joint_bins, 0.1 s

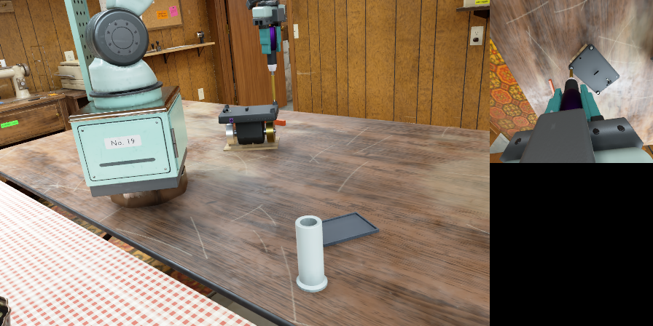R joints -27 33 22 96 -13 54 100, 367 317 288, -1 3 -100, -73 -68 -1, 35. Camera 243 -975 408, 0 94 -35, 99 -4 -10

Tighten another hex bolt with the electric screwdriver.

128 128 128 128 128 128 128 0
